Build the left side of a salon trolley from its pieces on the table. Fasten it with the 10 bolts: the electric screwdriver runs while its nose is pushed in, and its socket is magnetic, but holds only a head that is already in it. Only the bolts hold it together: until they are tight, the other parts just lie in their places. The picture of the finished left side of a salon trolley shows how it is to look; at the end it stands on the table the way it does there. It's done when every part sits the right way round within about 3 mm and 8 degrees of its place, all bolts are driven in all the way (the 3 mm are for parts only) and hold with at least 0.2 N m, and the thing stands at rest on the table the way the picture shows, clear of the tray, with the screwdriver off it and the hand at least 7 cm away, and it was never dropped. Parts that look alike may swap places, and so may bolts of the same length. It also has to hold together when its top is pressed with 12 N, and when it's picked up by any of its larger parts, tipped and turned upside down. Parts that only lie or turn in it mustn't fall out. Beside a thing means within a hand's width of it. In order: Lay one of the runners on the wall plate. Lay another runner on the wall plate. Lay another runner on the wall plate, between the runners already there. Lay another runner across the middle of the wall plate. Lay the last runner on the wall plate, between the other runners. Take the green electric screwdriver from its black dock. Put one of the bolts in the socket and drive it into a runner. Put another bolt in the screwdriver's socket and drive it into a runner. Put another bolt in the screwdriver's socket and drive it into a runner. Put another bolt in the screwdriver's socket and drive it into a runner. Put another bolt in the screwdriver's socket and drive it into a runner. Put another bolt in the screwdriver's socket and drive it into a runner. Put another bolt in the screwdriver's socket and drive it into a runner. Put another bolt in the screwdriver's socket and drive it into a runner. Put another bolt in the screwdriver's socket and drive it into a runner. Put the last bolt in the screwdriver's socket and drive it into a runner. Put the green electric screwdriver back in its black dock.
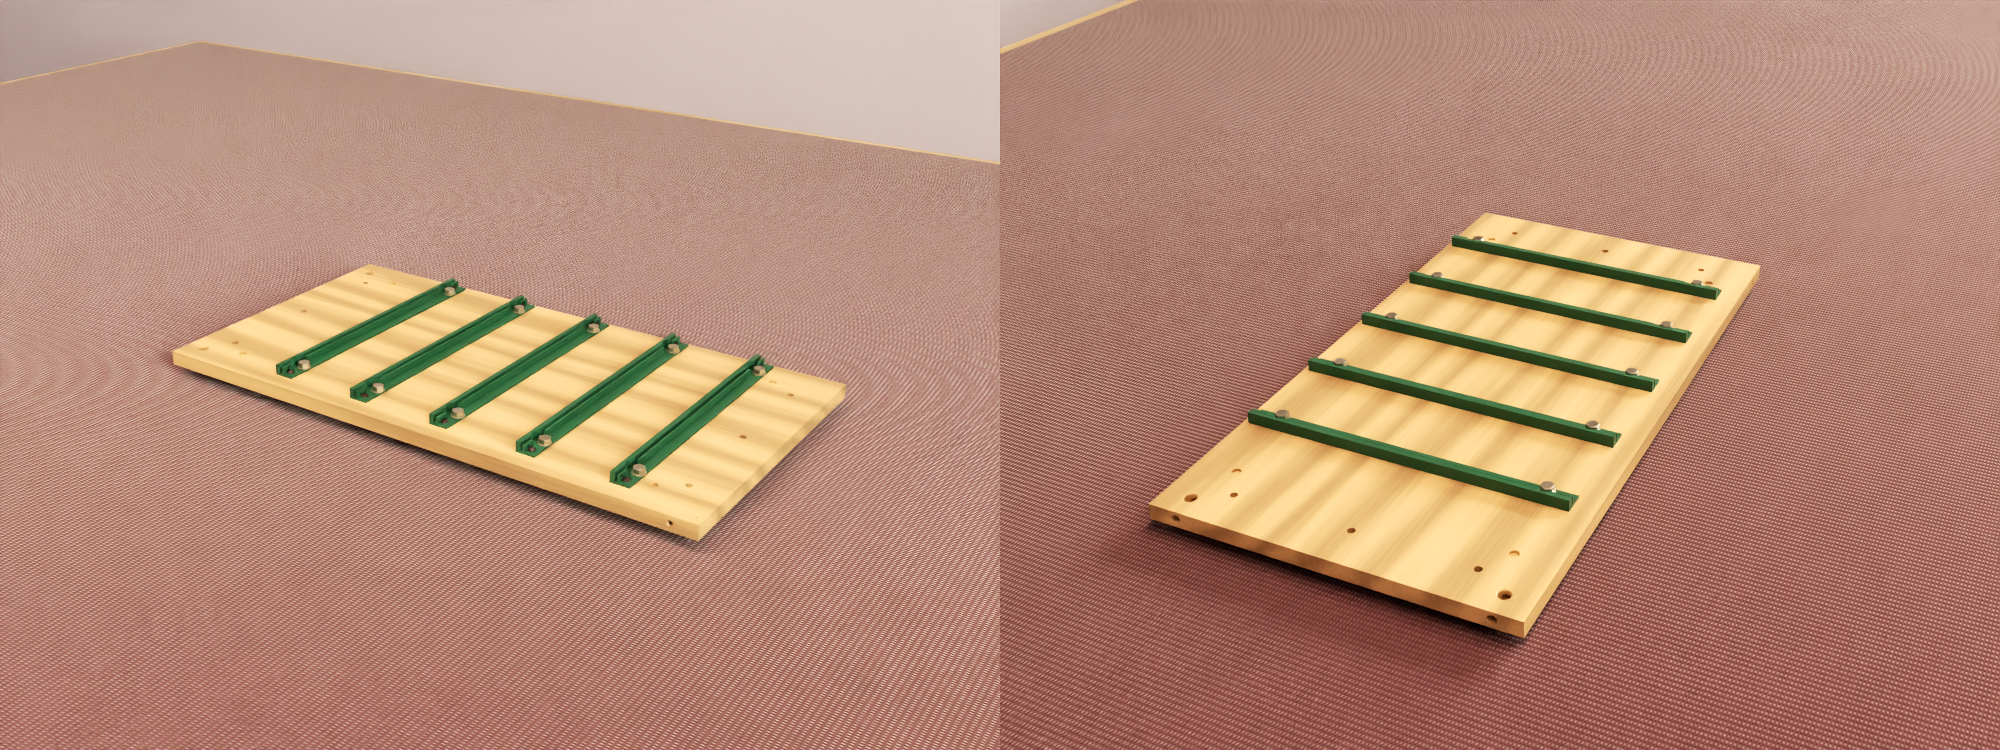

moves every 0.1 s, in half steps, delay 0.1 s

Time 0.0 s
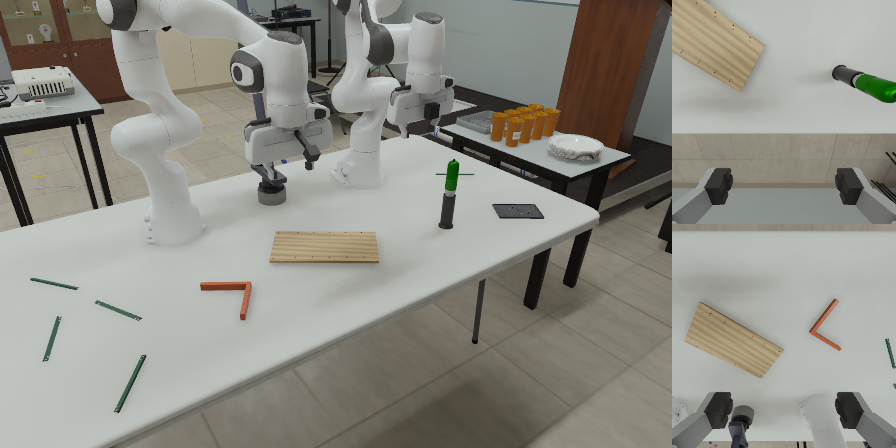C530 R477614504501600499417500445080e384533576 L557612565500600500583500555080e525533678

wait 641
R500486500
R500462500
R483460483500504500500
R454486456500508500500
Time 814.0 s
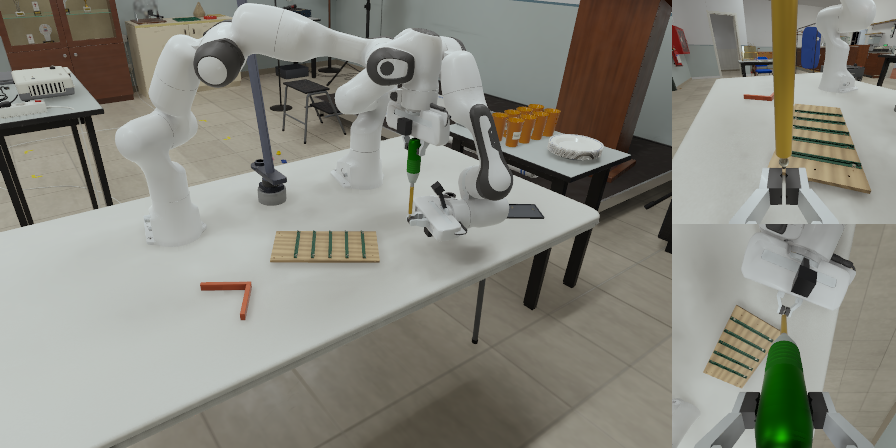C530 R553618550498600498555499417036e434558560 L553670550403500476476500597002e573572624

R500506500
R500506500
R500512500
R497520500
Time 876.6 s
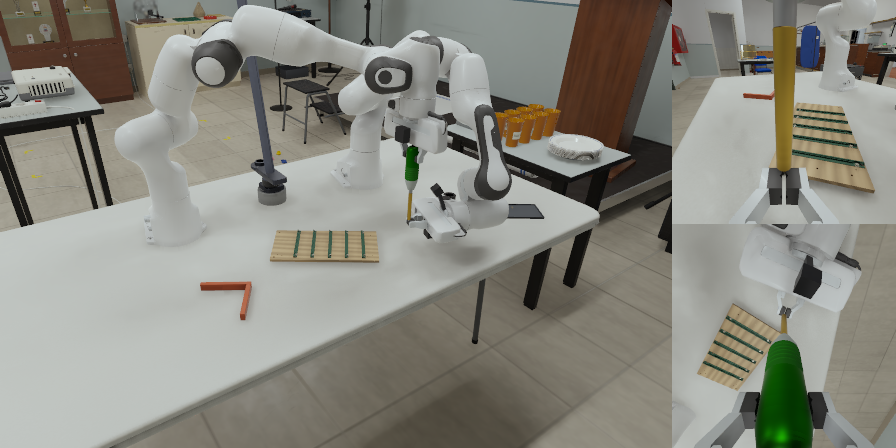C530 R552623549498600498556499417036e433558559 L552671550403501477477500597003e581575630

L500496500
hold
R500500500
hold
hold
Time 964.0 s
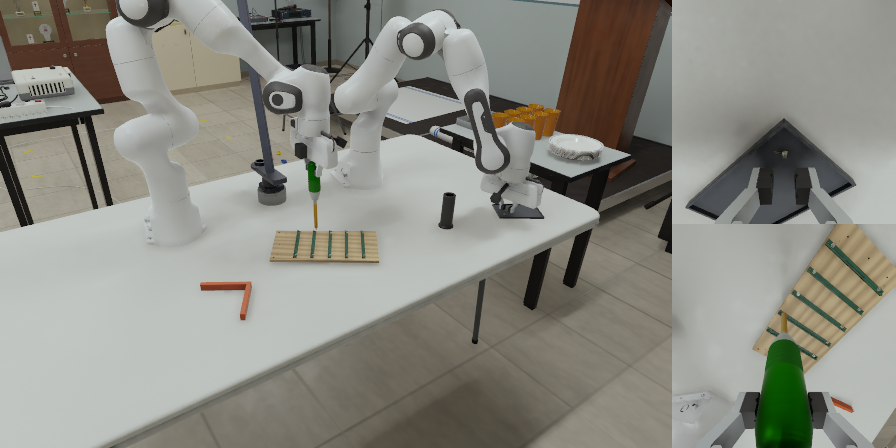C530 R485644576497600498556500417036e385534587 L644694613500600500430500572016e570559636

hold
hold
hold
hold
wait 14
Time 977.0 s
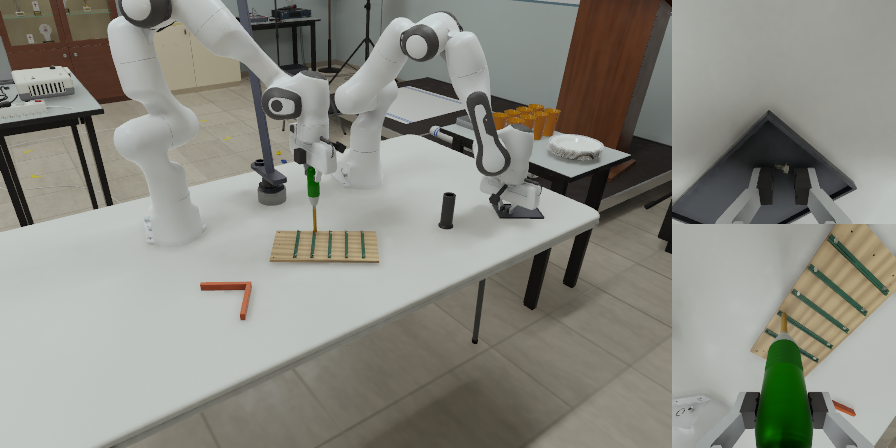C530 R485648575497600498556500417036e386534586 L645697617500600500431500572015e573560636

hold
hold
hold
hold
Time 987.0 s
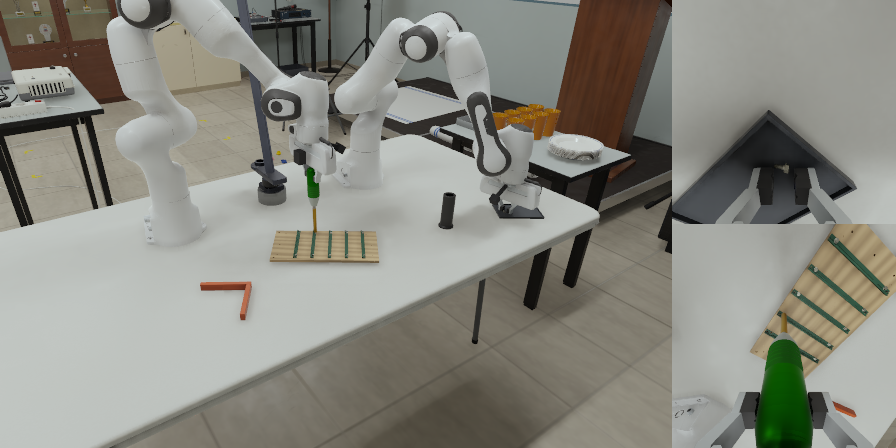C530 R485649575498600498555499417036e387534584 L645697617500600500431500572015e572560636

R500506500
hold
hold
R497506500
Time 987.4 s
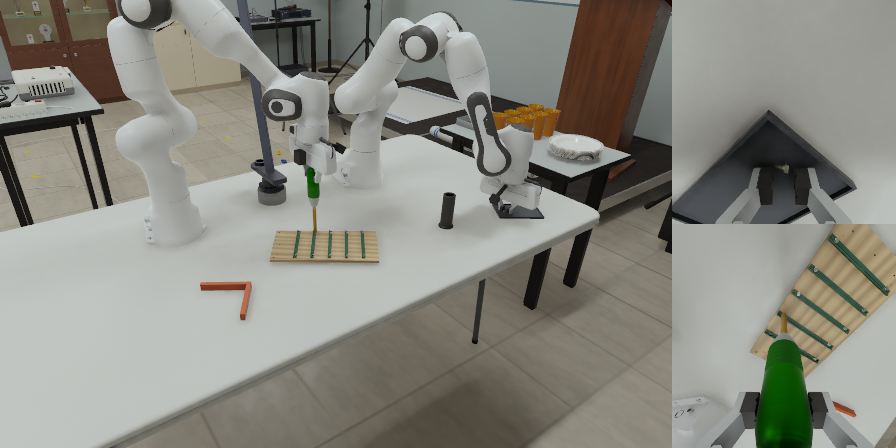C530 R485649575497600497556499417036e387534584 L645697617500600500431500572015e572560636

hold
hold
R500506500
hold
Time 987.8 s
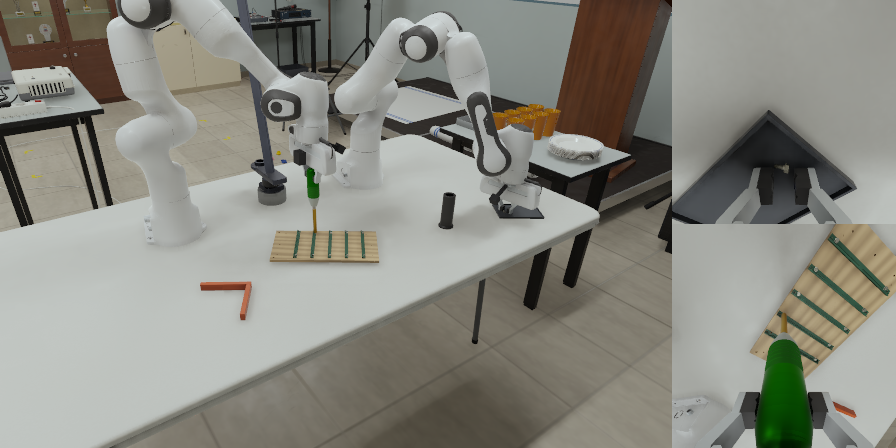C530 R484649575498600497556499417036e387534584 L645697617500600500431500572015e572560636

hold
hold
R498506501
hold
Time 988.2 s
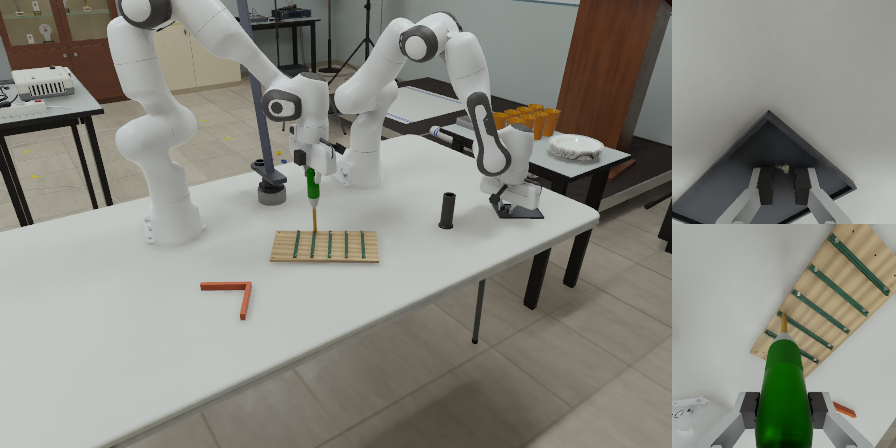C530 R485649575497600497556499417036e387534584 L645697617500600500431500572015e572560636

hold
R499506498
hold
hold
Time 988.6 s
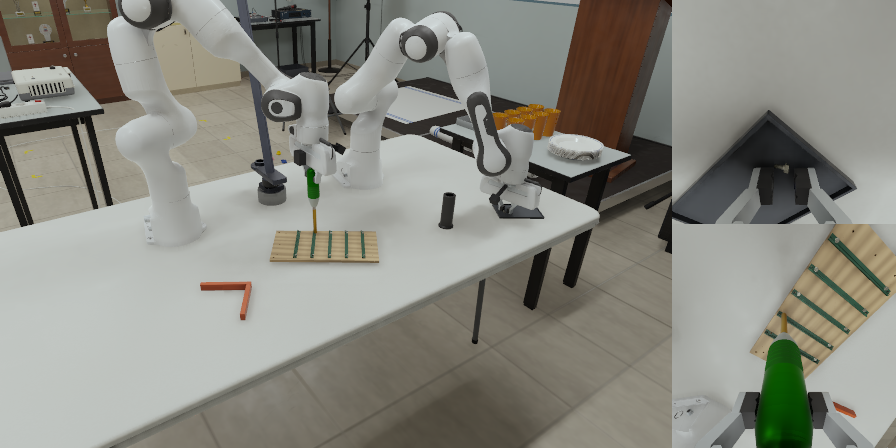C530 R485649575498600497556499417036e387534584 L645697617500600500431500572015e572560636

R498506501
hold
hold
hold
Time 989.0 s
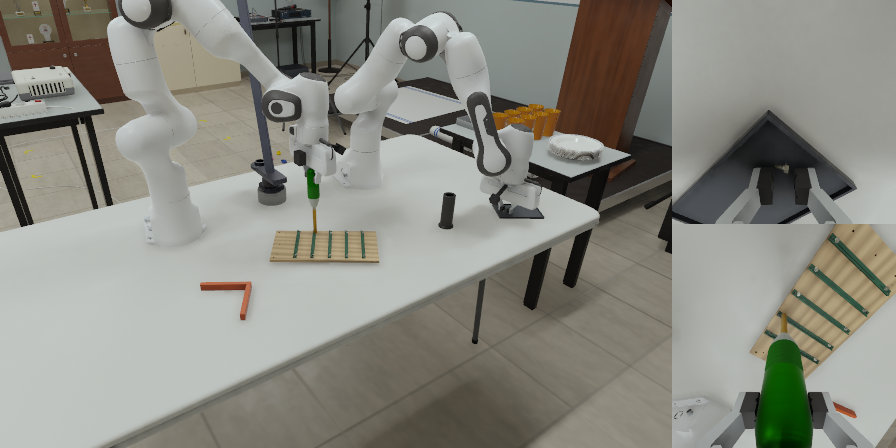C530 R485650575498600497556499417036e387534584 L645697617500600500431500572015e572560636

R500506500
hold
hold
R497506500
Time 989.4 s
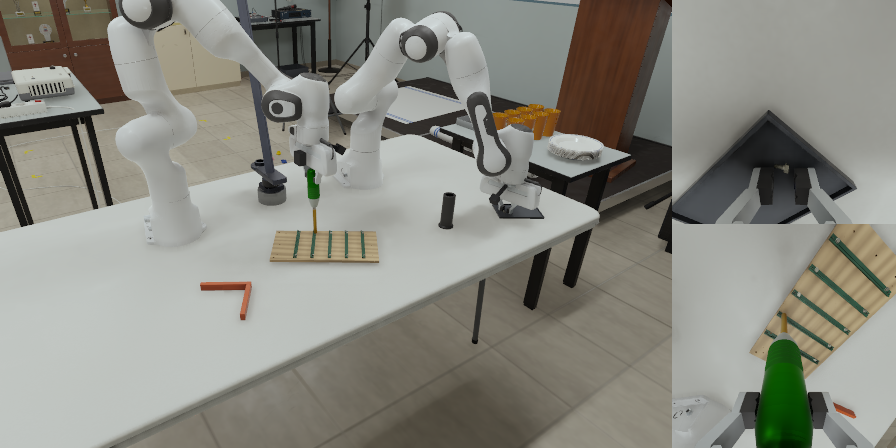C530 R485650575497600497556499417036e387534583 L645697617500600500431500572015e572560636

hold
hold
hold
hold
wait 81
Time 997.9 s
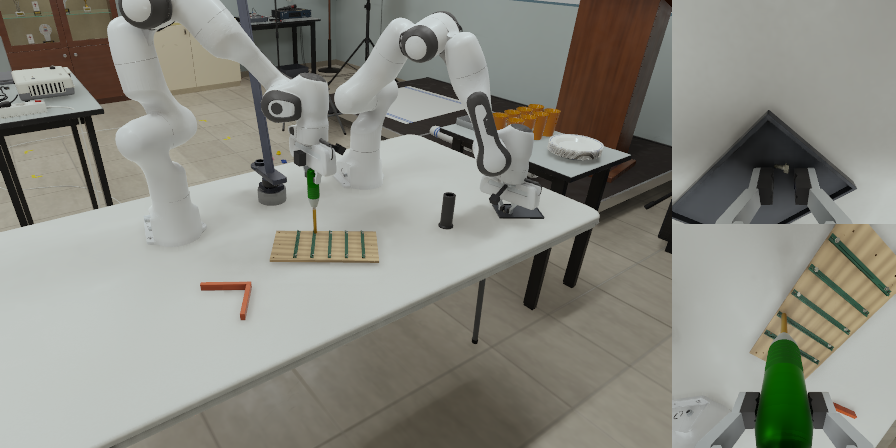C530 R485650575498600497556499417036e387534584 L645697617500600500431500572015e572560636

hold
hold
hold
hold
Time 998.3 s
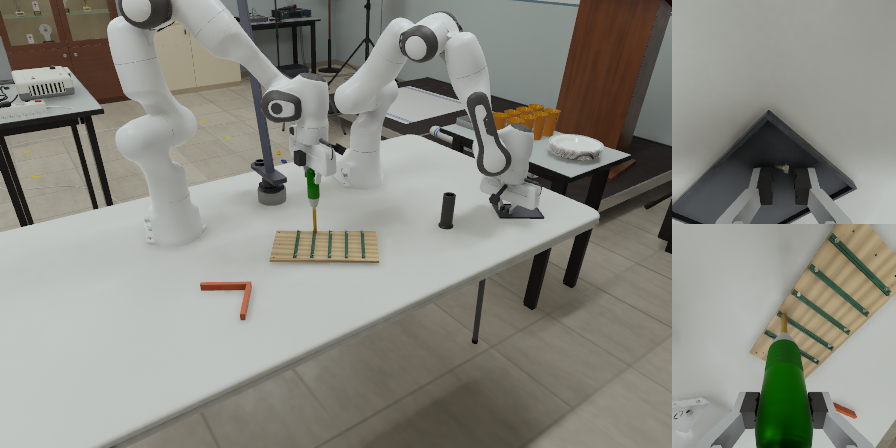C530 R485650575498600497556499417036e387534584 L645697617500600500431500572015e572560636

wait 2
R500502500 L500492500500508500500
R501496502 L499482498500518500500
R518496506498500510500 L499474498500534500500
R540500513496500522500 L497472500500548500497
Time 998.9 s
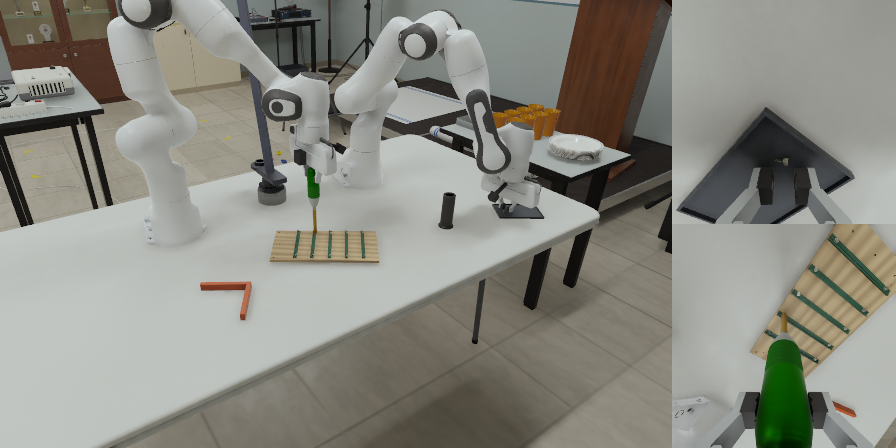C530 R485649575497600497555499417036e387534584 L645695617500600500438500578015e571559637

R556504515494500529500 L500470500500558500508
R558510516494500529500 L502468499500560500500
R556512515495500528500 L502470499500560500497
R553512512495500525500 L502470499500560500500
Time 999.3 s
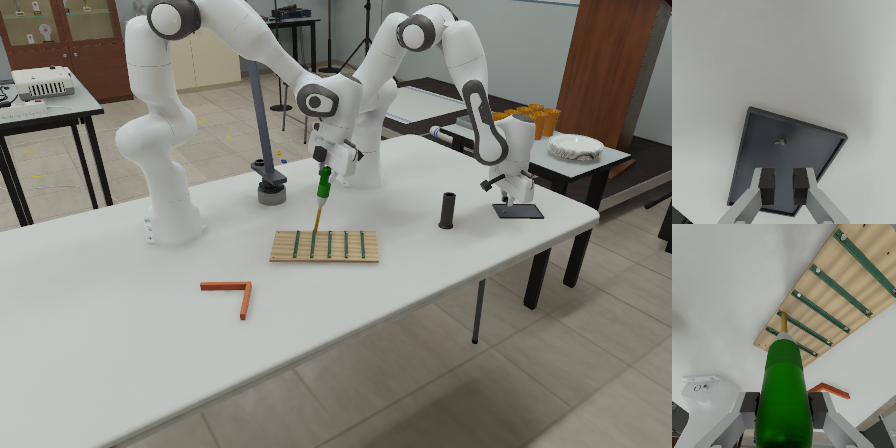C530 R494650578476597492554506416036e405537576 L645689616500600500470500595013e570555641

R552514511495500525500 L500470494500560500500
R550514509494500526500 L501468492500560500500
R539494506494500518500 L500484487501560502497
R523466502498498504500 L501506486501560502500
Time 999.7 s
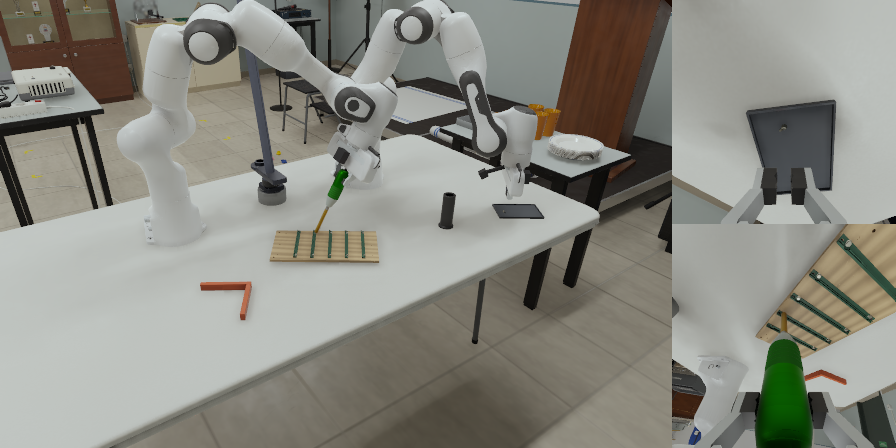C530 R506653580453587487551515416036e425548570 L645682615500600500521500598005e568551647

R500436497502498487500 L502524490500560500504
R479422494506500474500 L505528496500560500500
R464416495508502464500 L503528500500552500500
R455416494511500461500 L500528500498542501500
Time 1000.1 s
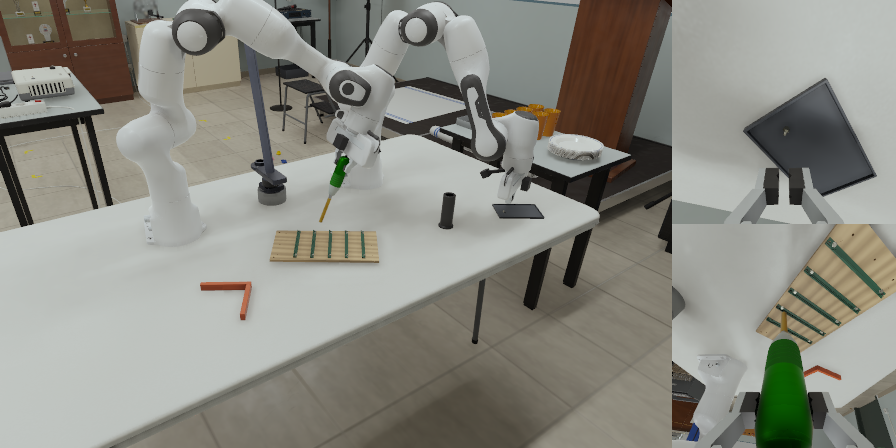C530 R504640579464593489554511416036e418544572 L645687613500600501561500579007e572553647

R454422492510500462500 L498532501497528500500
R457428487508502467500 L500534500
R464442489506502474500 L499528498
R475456493504500480500
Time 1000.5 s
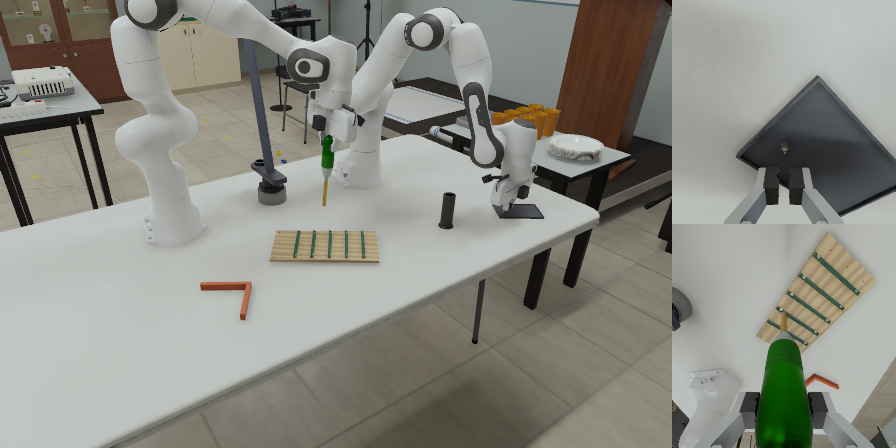C530 R495625577489599495555502417036e390534583 L645693613500600500574500568007e576556647

R485474497504500489500
R493488498502500496500
hold
hold
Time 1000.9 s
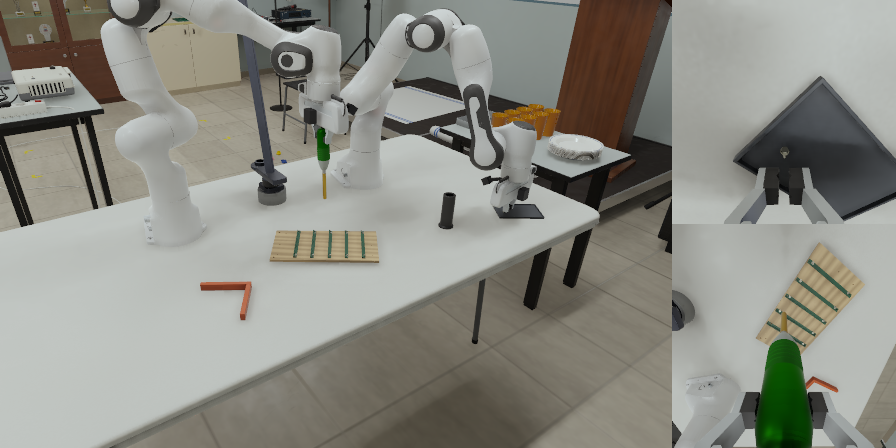C530 R492620577497600497555500417036e380534587 L645694613500600500573500568007e577557646

hold
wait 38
L500502500
L500508500500502500500
L502512499
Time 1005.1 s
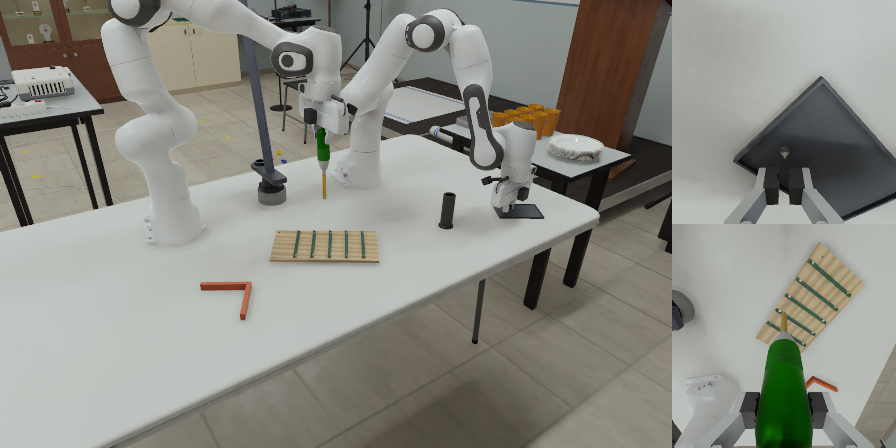C530 R492620577496600497555500417036e380534587 L645694613500600499573500568007e577557646

L502512499
L502510499
L500508500
L500504500
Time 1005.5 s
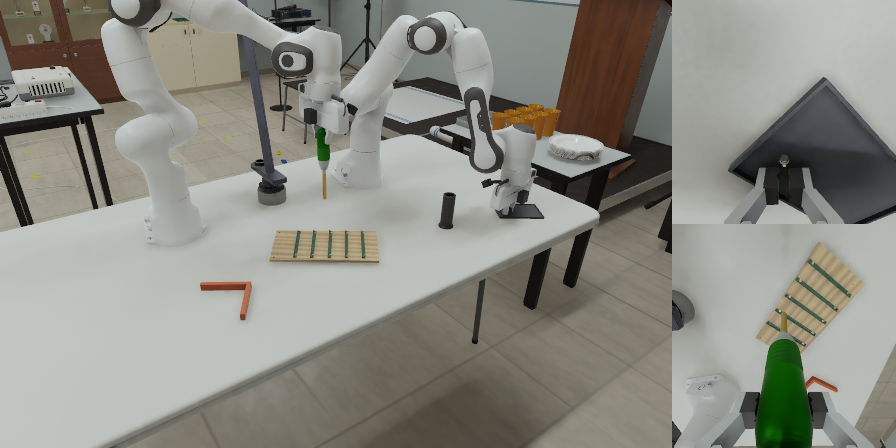C530 R492620577496600497555500417036e380534587 L646697613500600500574500568007e578559645

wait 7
L500502500
hold
hold
L500500500500500500497
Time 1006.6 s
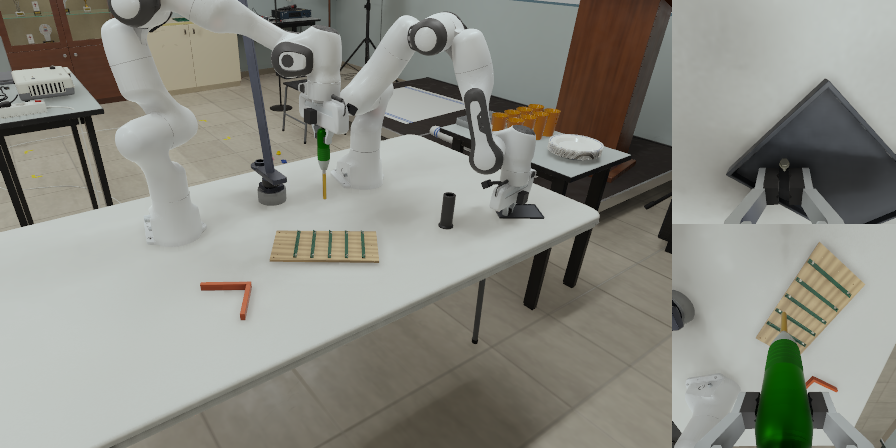C530 R492620577496600497555500417036e380534587 L646697613500600499574500568007e579559645

hold
hold
hold
hold
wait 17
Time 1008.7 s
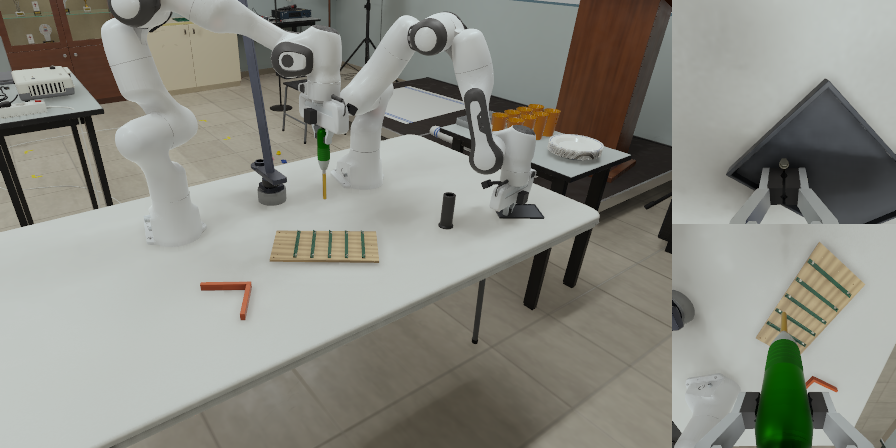C530 R492620577496600497555500417036e380534587 L645697613500600500574500568002e579559645

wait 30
R500482500 L499484498
R503458500 L495462497500498503500
R523442490 L488446476498492513500
R556446473 L477448452497482527500
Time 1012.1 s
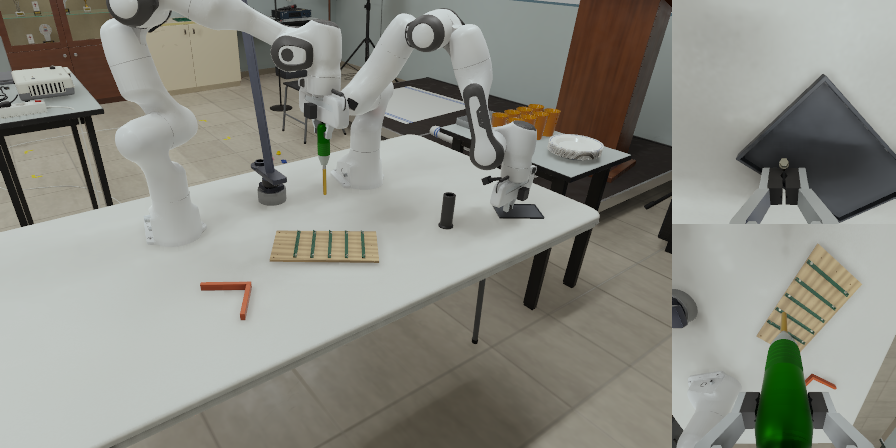C530 R493615577497600497555499417036e379534588 L645692612498600499573502569002e577557646

R584462459 L469458424496476535500
R598482455 L466472408496474541500
R602498456 L458484399497474542500
R602504456 L452486399498474544500
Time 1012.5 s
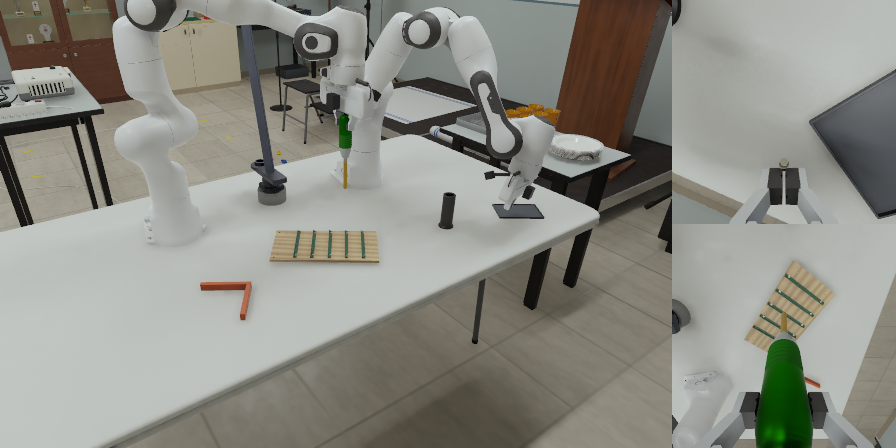C530 R510609569496600497555500417036e392534581 L638685596474596494557520579002e575556646

R602504456 L443484401500476543500
R604502455 L437488406501476544500
R603504454 L430488413504476544500
R601506455 L425488419505478546500
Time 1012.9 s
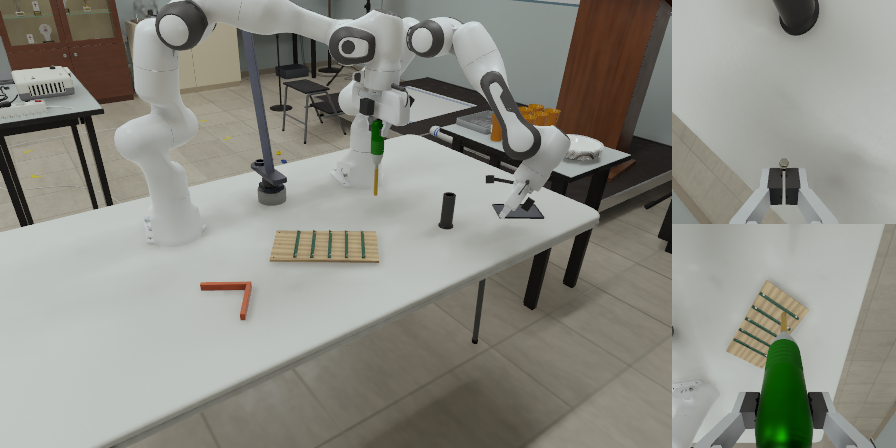C530 R532609559496600497555500417036e413541569 L626682577449585488534533588002e579562641

R591510461 L419486427505480546500
R579512469 L413488436508480546500
R558518479 L408484442508482546500
R533526490 L400480449509484547500
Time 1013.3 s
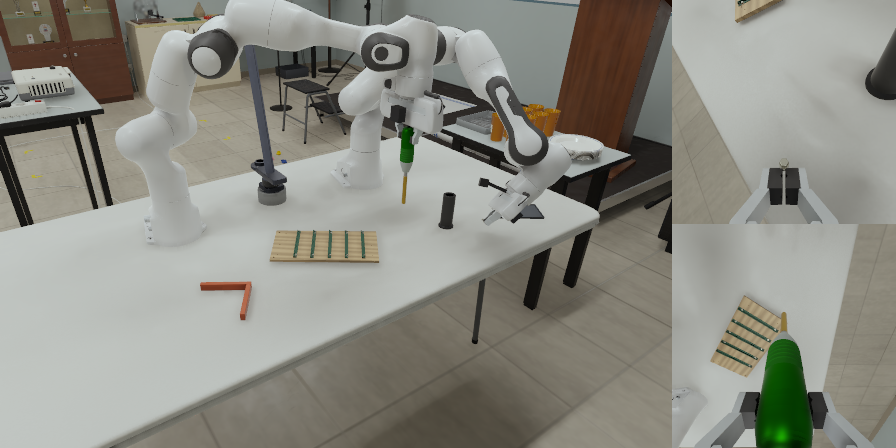C530 R549612551496600497555500417036e431554562 L609679562427566483509534594002e581567637

R513522497 L398478459511484546500
R504510499 L396482466514486546500
R501500502 L397484473514488546500
L394484481515490548500
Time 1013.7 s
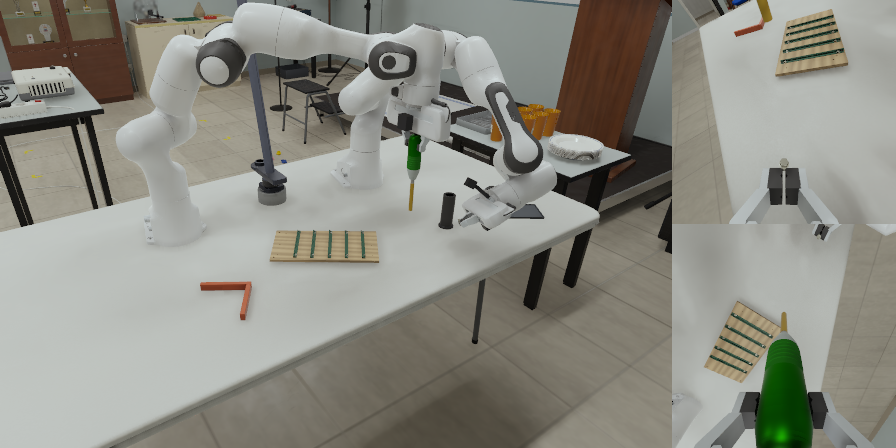C530 R552616550496600497555499417036e435558561 L588674554412542479489525596002e581570635

L395482488515492548500
L394484497515494548500
L402486500514496544500
L415490500513498536500
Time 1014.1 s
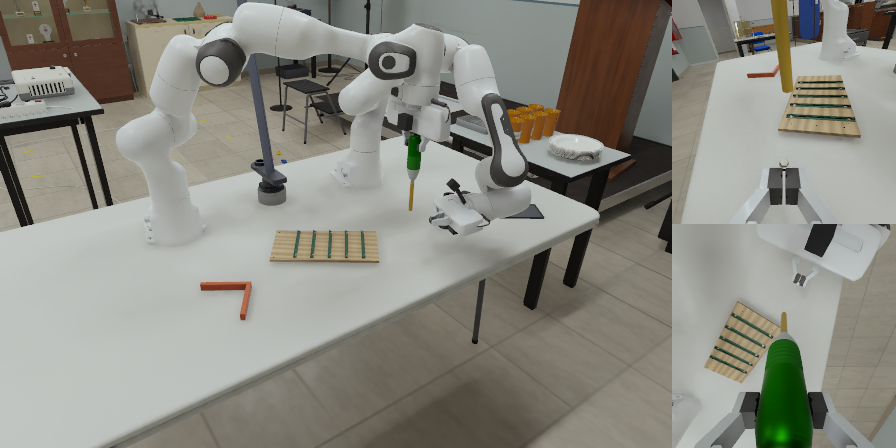C530 R552616550496600497555500417036e435558561 L566671552404514477478509597002e582572633

L434494497509498526500
L451498492
L471500494501500504500
L488500495
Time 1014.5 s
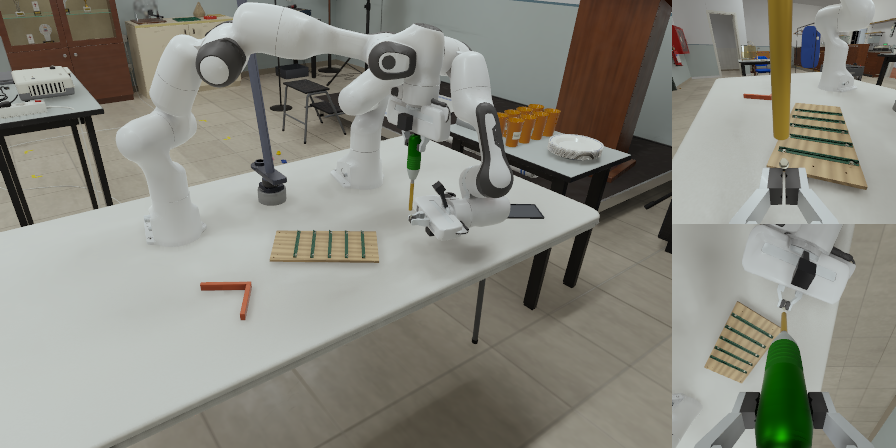C530 R552616550496600497555500417036e435558561 L553670551403500477477500597002e582574631

L497500500
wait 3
L500500500
L500500500500500500497
hold
hold
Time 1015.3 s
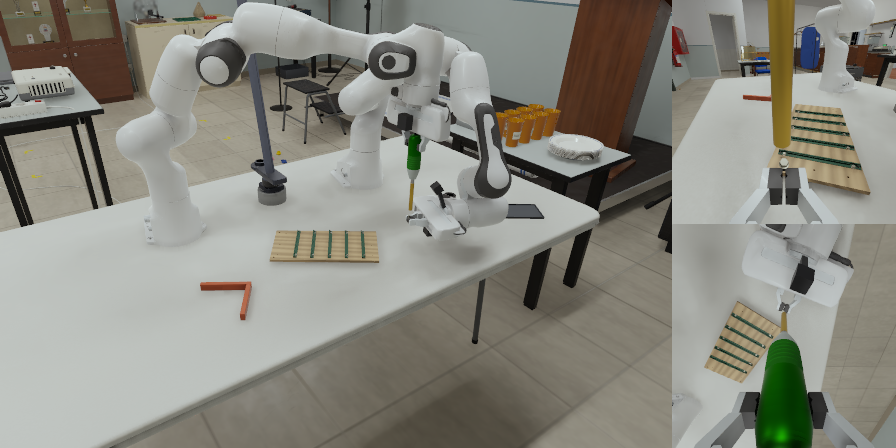C530 R552616550496600497555500417036e435558561 L552669551403500477477500597002e581574631

L500500500500500500506
hold
hold
hold
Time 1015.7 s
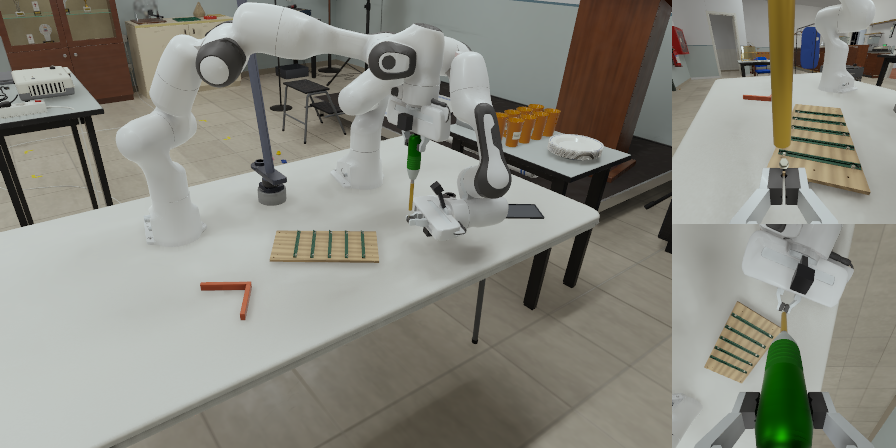C530 R552616550496600497555500417036e435558561 L552669551403500477477500597002e581574631

hold
hold
hold
hold
hold
hold
hold
L500500500500500500508
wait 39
R500502500
R500512500
R498516501
R498516501
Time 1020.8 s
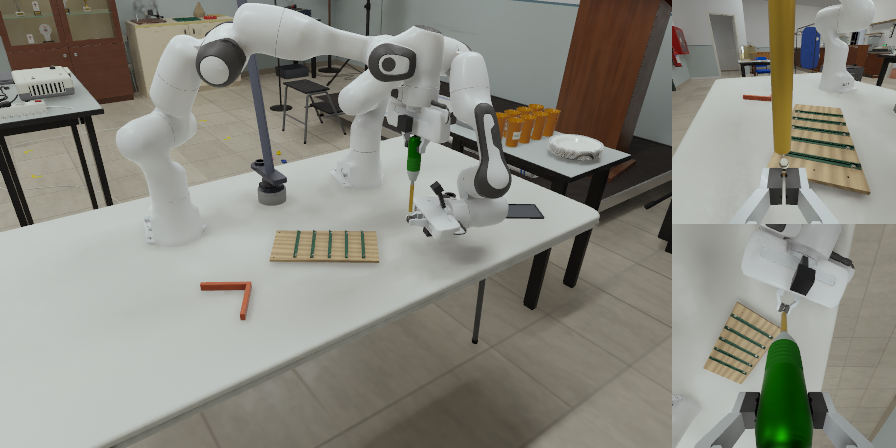C530 R552617550497600497555499417036e435558561 L552669551403500477477500597002e581574631

R501512502
R500510500
R500508500
R500506500
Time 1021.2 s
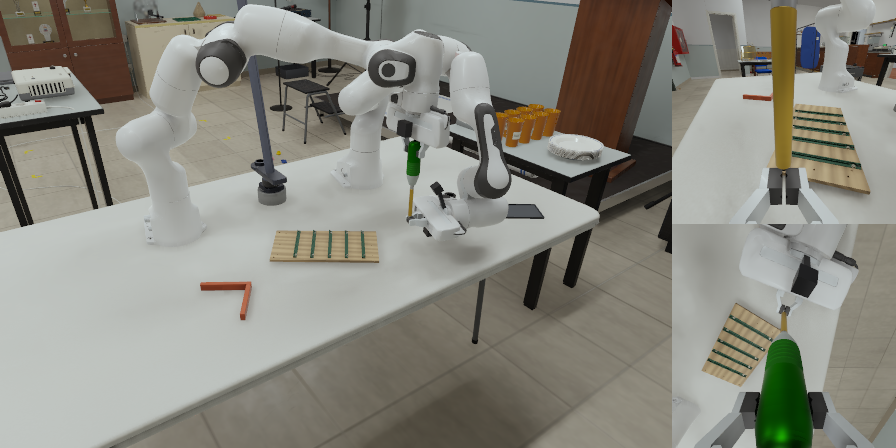C530 R552620550497600497555499417036e435559561 L552670551403500477477500597002e581574631

R498514501
R497522500
R497520500 L499496498498500501508
hold
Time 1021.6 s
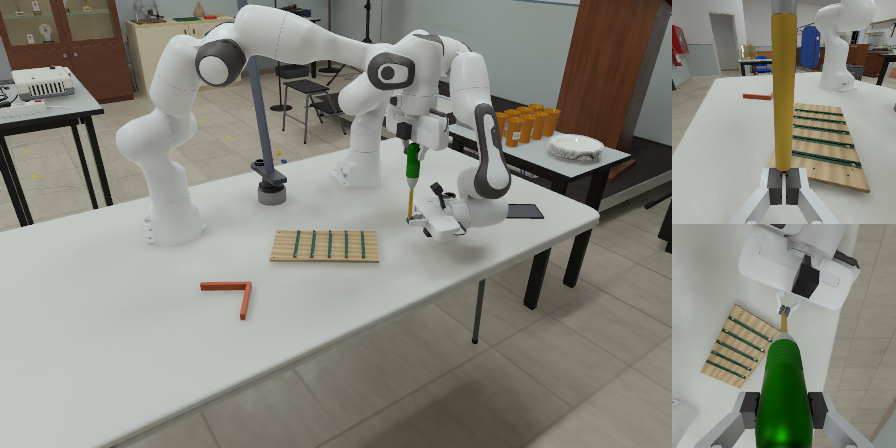C530 R552622551497600497555499417036e435558561 L552670551403500477477500597003e581574631

R500504500
R501492502
R498490501
R498492501
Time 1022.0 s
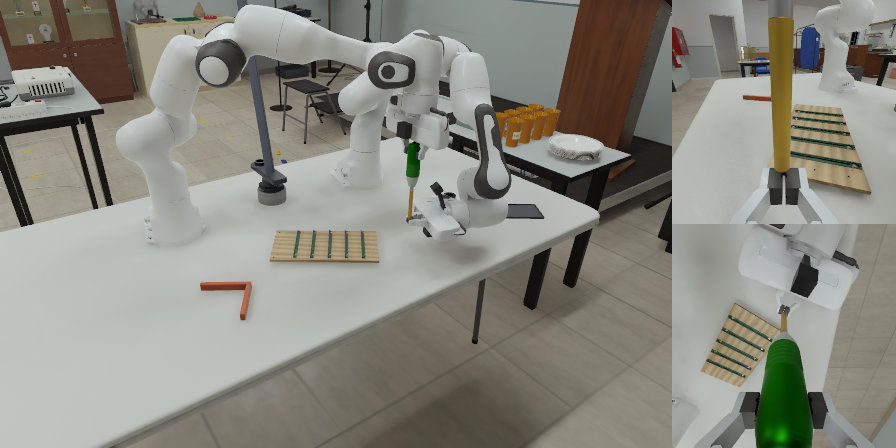C530 R552621550497600497555499417036e435558561 L552670551403500477477500597002e581574631

R497496500
R497498500
R497502500
R497508500
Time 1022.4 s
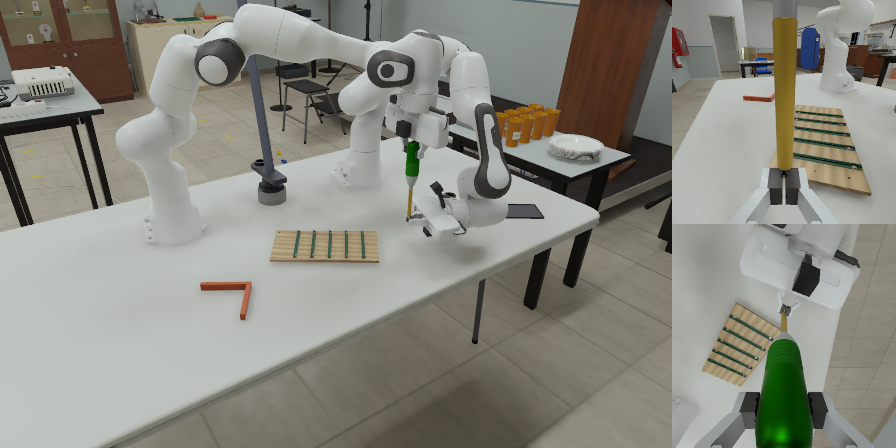C530 R552620550497600497555499417036e435558561 L552669551403500477477500597002e581574631

R499514498
R499518498
R499518498
hold
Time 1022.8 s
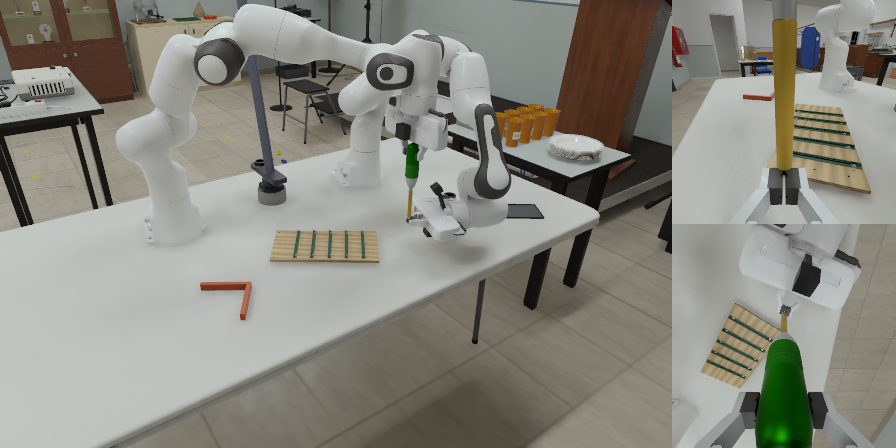C530 R552622550497600497555499417036e434558561 L552670551403500477477500597002e581574631

R500506500
R500496500
R499492498
R500496500
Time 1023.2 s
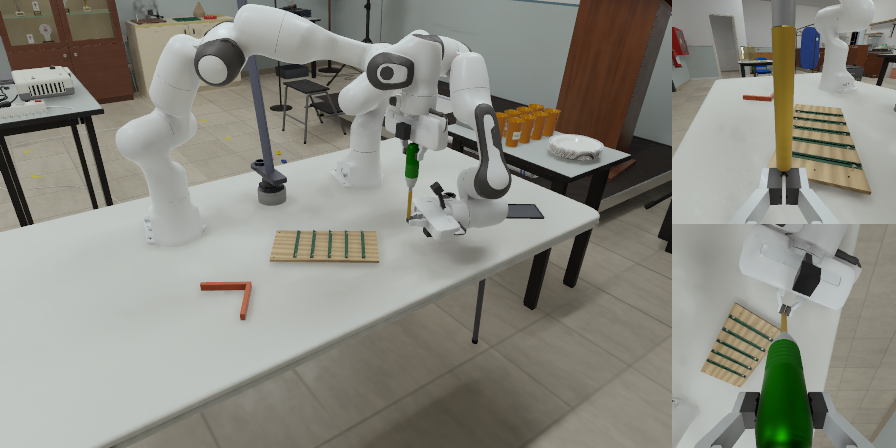C530 R552621550497600497555499417036e434558561 L552670551403500477477500597002e581574631

hold
hold
hold
hold
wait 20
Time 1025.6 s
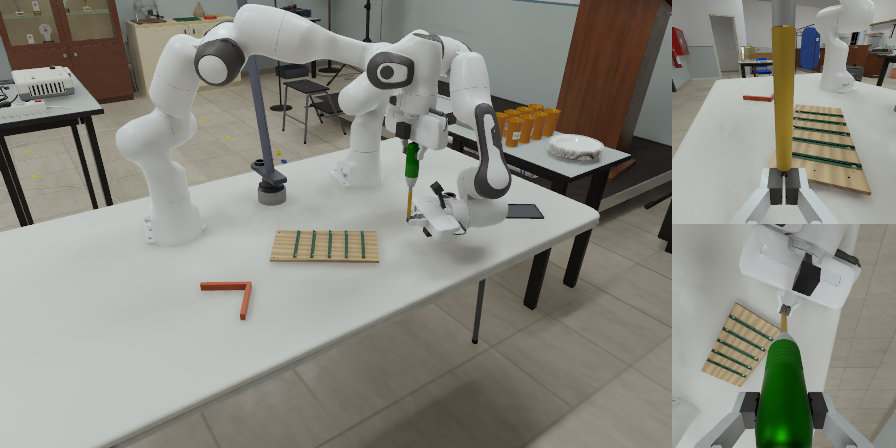C530 R552621550497600497555499417036e434558561 L552669551403500477477500597002e581574631

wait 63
L500500500500500500515
L500500500500500500507
hold
L500500500500500500497
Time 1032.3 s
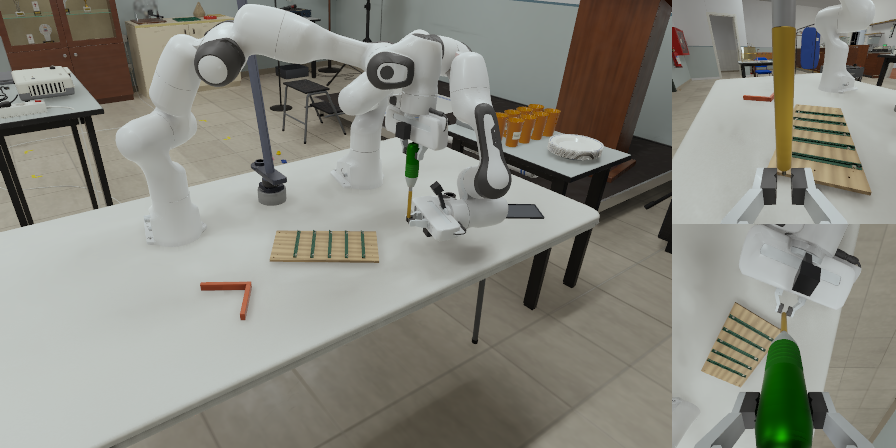C530 R552621550496600497555500417036e434558561 L552669551403500477477500597017e581574631

L500500500500500500497
L500500500500500500497
L500500500500500500497
L501500502500500500497
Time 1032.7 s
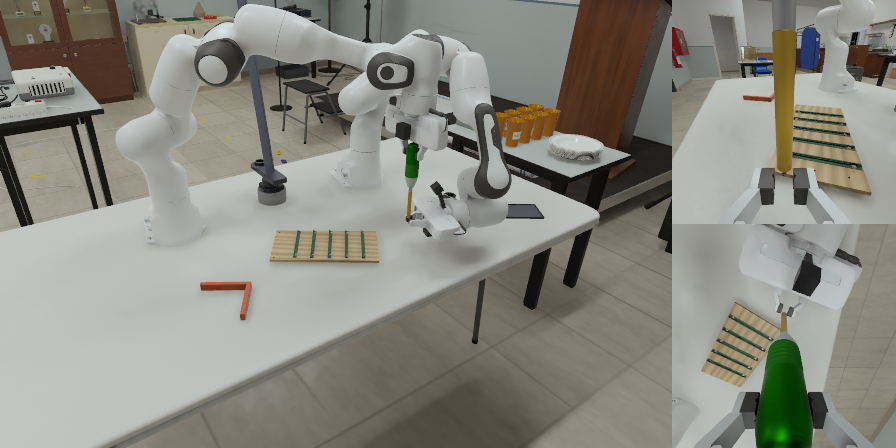C530 R552622550496600497555500417036e434558561 L552669551403500477477500597011e581574631

R493488501 L511502504
R481472503 L532502507
R461468510 L553492510
R433488521 L567474513
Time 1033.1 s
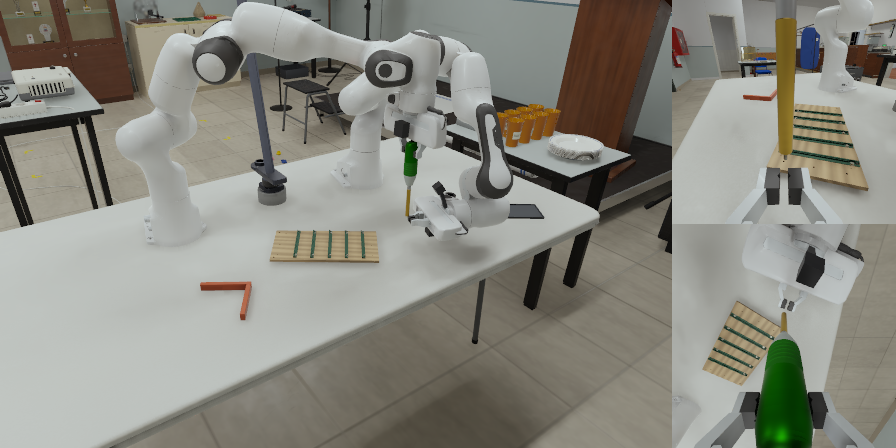C530 R550619551497600497555500417036e433556561 L555670551403500477477500597006e582574631

R412510526 L568456518500500500540
R402518527 L568444518500500500540
R400518525 L558444516500500500540
R403518528 L549450513500500500540
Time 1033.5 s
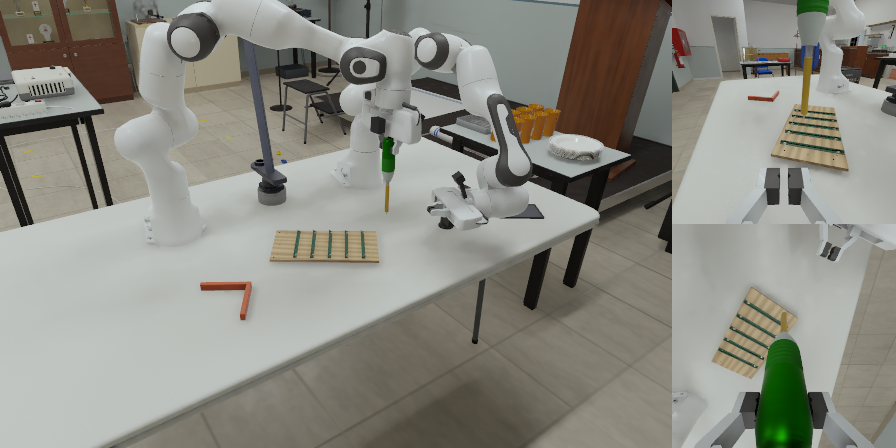C530 R536619555497600497555499417036e418544566 L567663554403500476476500597006e584572636

R403520531 L539462511501500502540
R400522531500498503500 L532470509500500503540
R400524531 L521480506498500501540
R403526531 L508490503500500500526
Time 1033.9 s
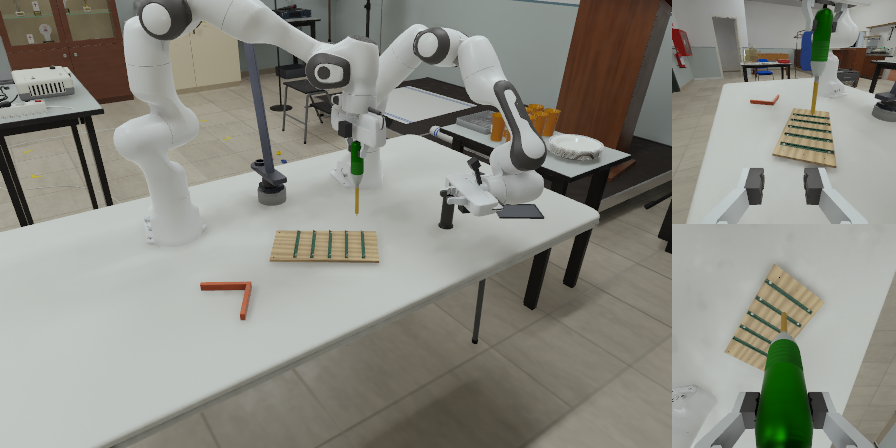C530 R513625562497600497556499417036e401536575 L578653557403500476476499597038e584569640

R404526530
R403524531
R404524530
R409526529
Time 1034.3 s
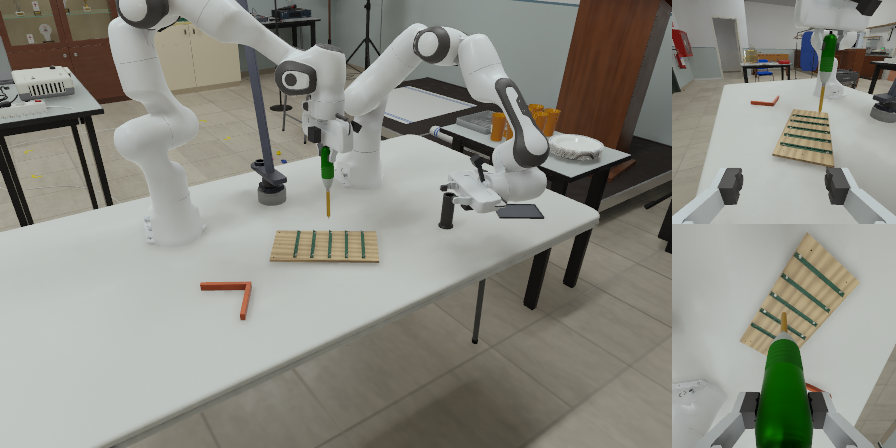C530 R495630568497600497556499417036e385534585 L579652557403500476476499597064e584568640

R419530525e436504524
R435536519
R456540514
R478540508
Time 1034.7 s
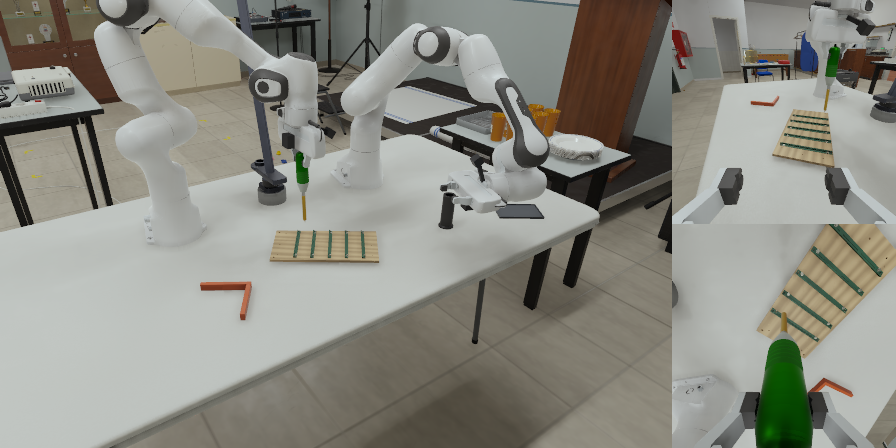C530 R476638574497600497556499417036e371535591 L579652557403500476476499597064e584568640

R491530505
hold
hold
hold
